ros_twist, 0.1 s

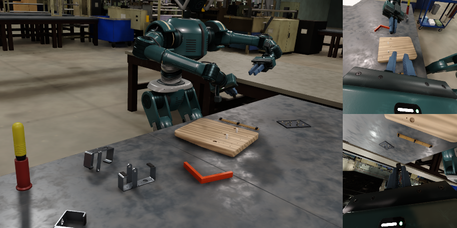R 494 -157 975, -2 85 -53, -81 -32 -49, 10. L 449 58 1036, 1 -90 -43, -99 5 -14, 18. Base. Camera 1322 -1359 1353, -67 66 -33, 69 72 5

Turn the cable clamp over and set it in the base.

right_twist: {linear: {x: 0.085, y: -0.101, z: -0.136}, angular: {x: -0.92, y: -0.78, z: 0.68}}
right_gripper: {position: 0.000}
left_twist: {linear: {x: 0.006, y: 0.005, z: -0.003}, angular: {x: 0.04, y: -0.02, z: -0.01}}
left_gripper: {position: 0.018}
cmd_vel: {linear: {x: 0.000, y: 0.000}, angular: {z: 0.00}}
